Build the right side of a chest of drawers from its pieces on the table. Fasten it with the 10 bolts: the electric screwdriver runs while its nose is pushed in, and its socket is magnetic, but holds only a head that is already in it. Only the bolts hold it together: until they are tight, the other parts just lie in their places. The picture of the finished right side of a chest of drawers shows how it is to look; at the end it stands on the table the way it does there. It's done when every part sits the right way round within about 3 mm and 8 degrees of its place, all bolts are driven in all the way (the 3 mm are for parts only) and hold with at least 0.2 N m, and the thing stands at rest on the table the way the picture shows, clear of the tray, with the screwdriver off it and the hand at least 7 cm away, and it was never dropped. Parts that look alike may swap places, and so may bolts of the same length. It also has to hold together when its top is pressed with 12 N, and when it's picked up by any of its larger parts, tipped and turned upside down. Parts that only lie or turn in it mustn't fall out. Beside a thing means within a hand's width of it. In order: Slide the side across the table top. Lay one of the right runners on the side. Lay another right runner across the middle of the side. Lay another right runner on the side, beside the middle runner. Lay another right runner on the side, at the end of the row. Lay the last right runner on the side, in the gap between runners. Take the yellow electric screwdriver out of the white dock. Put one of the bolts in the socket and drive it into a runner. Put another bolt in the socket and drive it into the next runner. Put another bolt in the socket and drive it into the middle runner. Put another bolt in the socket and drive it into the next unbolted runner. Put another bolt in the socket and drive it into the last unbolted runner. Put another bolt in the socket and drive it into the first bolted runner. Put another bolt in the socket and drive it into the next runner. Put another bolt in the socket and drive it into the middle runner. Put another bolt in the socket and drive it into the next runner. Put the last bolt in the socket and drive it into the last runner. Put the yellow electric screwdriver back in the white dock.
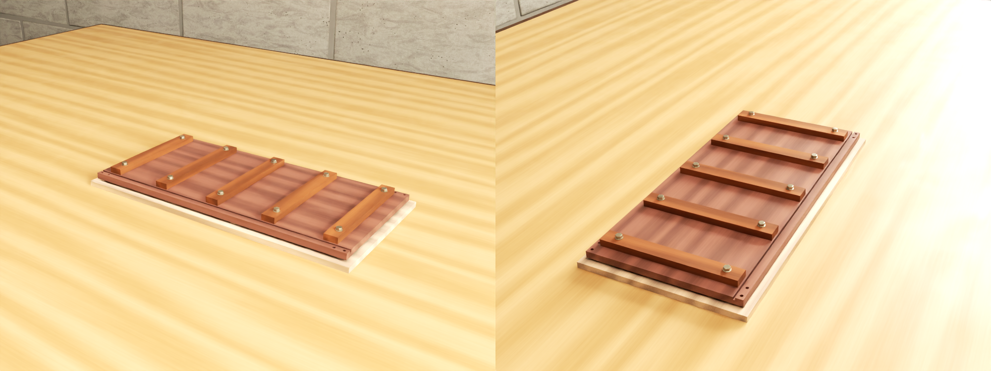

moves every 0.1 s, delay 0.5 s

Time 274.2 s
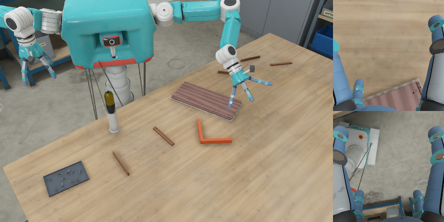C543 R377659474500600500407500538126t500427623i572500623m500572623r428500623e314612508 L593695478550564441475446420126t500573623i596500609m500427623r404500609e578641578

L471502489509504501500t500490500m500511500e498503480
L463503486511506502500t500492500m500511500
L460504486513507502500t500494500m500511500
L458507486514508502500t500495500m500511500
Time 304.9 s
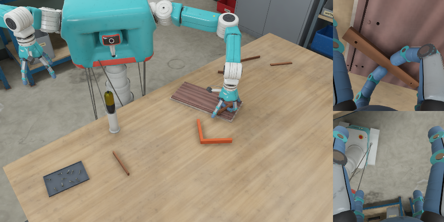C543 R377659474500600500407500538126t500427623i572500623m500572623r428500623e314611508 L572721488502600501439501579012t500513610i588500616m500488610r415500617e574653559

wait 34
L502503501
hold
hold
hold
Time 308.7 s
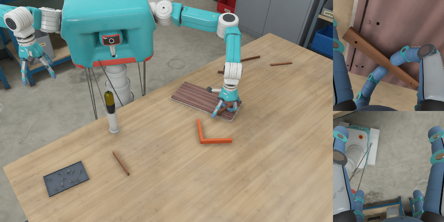C543 R377659474500600500407500538126t500427623i572500623m500572623r428500623e314611508 L572721488502600501439501579012t500513610i588500616m500488610r415500617e574653559

hold
hold
hold
hold
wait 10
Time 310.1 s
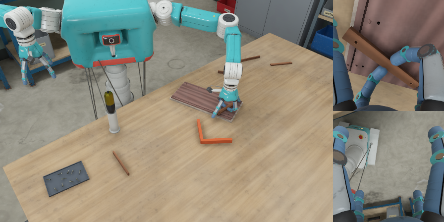C543 R377659474500600500407500538126t500427623i572500623m500572623r428500623e314611508 L572721488502600501438501579012t500513610i588500616m500488610r415500617e574653559

hold
hold
hold
hold
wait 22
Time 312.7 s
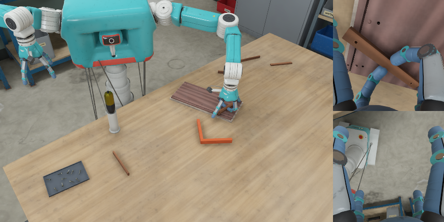C543 R377659474500600500407500538126t500427623i572500623m500572623r428500623e314611508 L572721488502600501438501579012t500513610i588500616m500488610r415500617e574653559

hold
hold
L502502502
hold
hold
L501503502
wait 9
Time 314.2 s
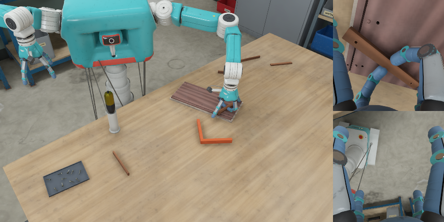C543 R377659474500600500407500538126t500427623i572500623m500572623r428500623e314611508 L572721488502600501438501579012t500513610i588500616m500488610r416500617e574653559

hold
hold
hold
hold
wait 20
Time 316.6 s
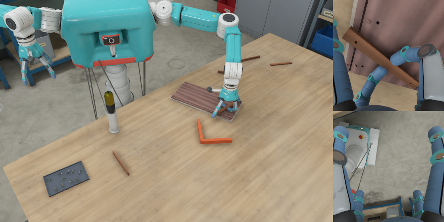C543 R377659474500600500407500538126t500427623i572500623m500572623r428500623e314611508 L572721488502600501438501579012t500513610i588500616m500488610r416500617e574653559

hold
hold
hold
hold
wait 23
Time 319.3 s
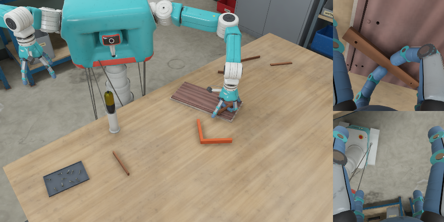C543 R377659474500600500407500538126t500427623i572500623m500572623r428500623e314611508 L572721488502600501438501579012t500513610i588500616m500488610r416500617e574653559

hold
hold
hold
hold
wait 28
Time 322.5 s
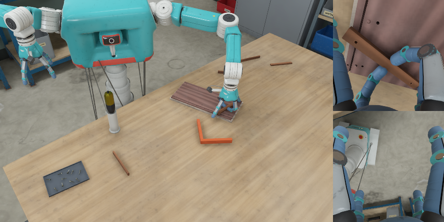C543 R377659474500600500407500538126t500427623i572500623m500572623r428500623e314611508 L572721488502600501438501579012t500513610i588500616m500488610r416500617e574653559

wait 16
Lt500498499
hold
hold
hold
hold
hold
hold
hold
hold
hold
hold
hold
hold
hold
hold
L501502501
L501501501
L501499502
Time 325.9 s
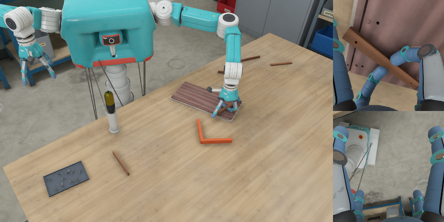C543 R377659474500600500407500538126t500427623i572500623m500572623r428500623e314611508 L572721488502600501438501579012t500513610i588500616m500488610r416500617e574653559

L501496502
L502494501499498501500
L504494501499494501500
L507494501499490501500
L509496502499487501500
L510498502500485501500
L511498502500484500500
L510499502500485500500
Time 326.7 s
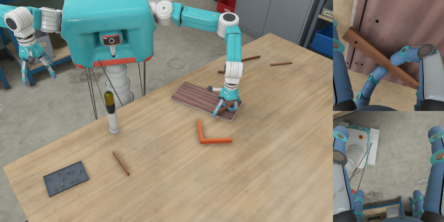C543 R377659474500600500407500538126t500427623i572500623m500572623r428500623e314611508 L572720489501600500438501579012t500513610i588500616m500488610r417500618e575652560

L507500502500489500500
L504502501500493500500
L502502501
L500502501500499499500
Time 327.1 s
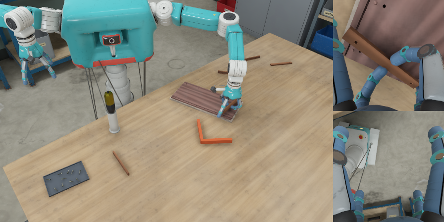C543 R377659474500600500407500538126t500427623i572500623m500572623r428500623e314611508 L576719489500600500425500566012t500513610i588500616m500488610r419500619e575652561

hold
hold
hold
hold
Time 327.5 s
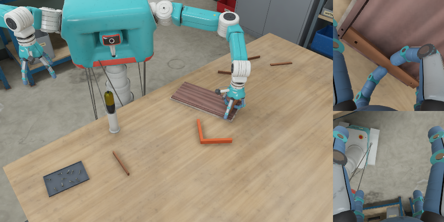C543 R377659474500600500407500538126t500427623i572500623m500572623r428500623e314611508 L579720489500600500415500552012t500513610i588500616m500488610r419500619e575652561

hold
hold
hold
hold
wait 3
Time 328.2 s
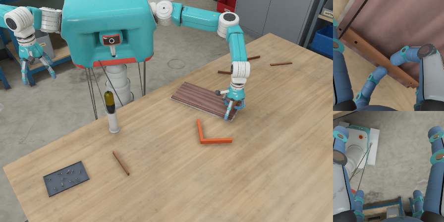C543 R377659474500600500407500538126t500427623i572500623m500572623r428500623e314611508 L579721490501600500414501551012t500513610i588500616m500488610r419500619e575652561

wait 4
L500499501
L500500501
L500501501
L499501501
hold
L500499501
hold
hold
hold
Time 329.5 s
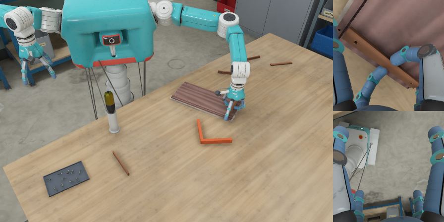C543 R377659474500600500407500538126t500427623i572500623m500572623r428500623e314611508 L579721490501600500414501551012t500513610i588500616m500488610r419500619e575653561

hold
hold
hold
hold
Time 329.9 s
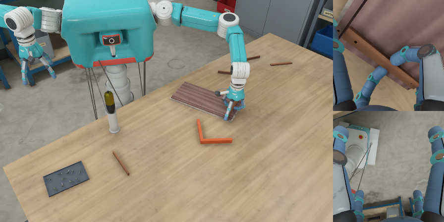C543 R377659474500600500407500538126t500427623i572500623m500572623r428500623e314611508 L579722490501600500414501551011t500513610i588500616m500488610r419500619e575653561

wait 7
Lm500502499
Lt500499500m500501500
Lt500501500m500499500
Lt500503500m500497500
Lt500504500m500496500
Lt500505500i501500499m500494500r498500499
Lt500505501i505500496r492500495
Lt500505501i506500495m500496501r489500493
Li506500495r490500493
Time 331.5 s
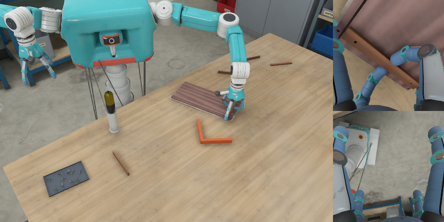C543 R377659474500600500407500538126t500427623i572500623m500572623r428500623e314611508 L579722490501600500414501551013t500513610i588500616m500487610r419500619e575653561

Lt500503502i505500496r493500494
Lr495500496
hold
hold
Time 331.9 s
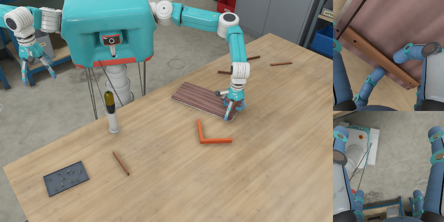C543 R377659474500600500407500538126t500427623i572500623m500572623r428500623e314611508 L579722490501600500414501551023t500519610i590500614m500482610r414500617e575653561

hold
hold
Lr499500499
hold
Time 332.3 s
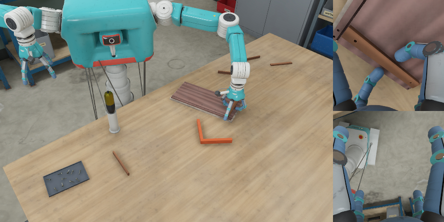C543 R377659474500600500407500538126t500427623i572500623m500572623r428500623e314611508 L579722490501600500414501551027t500521611i596500609m500481611r407500611e575653561

hold
hold
Lr498500498
hold
Lt500501502
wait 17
Lt500502501
hold
hold
hold
hold
hold
hold
hold
hold
Lt500501501
hold
hold
hold
hold
hold
hold
hold
hold
Lt500501502
hold
hold
hold
hold
hold
hold
Lt500502501
hold
hold
hold
hold
hold
hold
hold
hold
hold
L500497500
L500493500
L499484500
L499474501t500499499
L499465501t500498499
L498458500
L493454501
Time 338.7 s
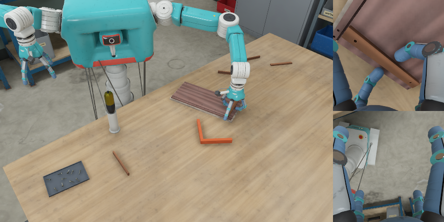C543 R377659474500600500407500538126t500427623i572500623m500572623r428500623e314611508 L579722490501600500414501551027t500521611i596500609m500481611r405500610e575653561

L488452504
L483452505
L480453505
L478454505
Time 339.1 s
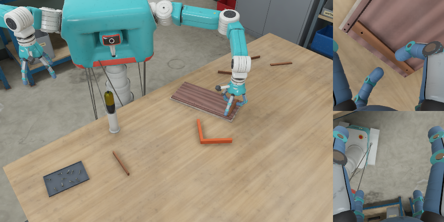C543 R377659474500600500407500538126t500427623i572500623m500572623r428500623e314611508 L579714490501600500414501551027t500521612i596500609m500481611r405500610e575649562

L477456506
L476458506
L473460506
L468466507e496487495
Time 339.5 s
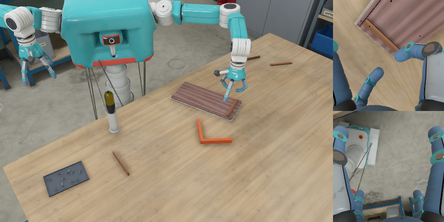C543 R377659474500600500407500538126t500427623i572500623m500572623r428500623e314611508 L574693491501600500414501551026t500520611i596500609m500481611r405500610e575641564

L463474508
L459482509
L455487510
L454489510
